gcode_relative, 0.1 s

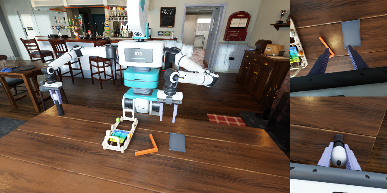R 306 -618 114, 0 0 -100, -1 -100 0, 34. L 439 240 177, 0 0 -100, 0 100 0, 60. Base. Camera 1101 245 644, -88 -18 -45, -20 98 1

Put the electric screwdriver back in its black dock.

T1 G91 G1 X0.0 Y0.0 Z0.0 A0.0 B0.0 C0.0 S64.1
